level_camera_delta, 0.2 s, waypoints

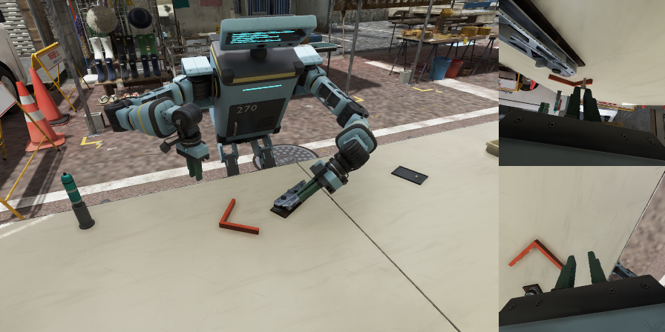R -196 521 798, -1 100 0, -75 -1 66, 24. L 153 566 732, -77 61 -19, 22 -2 -97, 8. Base. Camera 1413, -2 52 85, 100 3 0

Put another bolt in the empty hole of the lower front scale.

R500500500 L495500503501500499492 B500500500
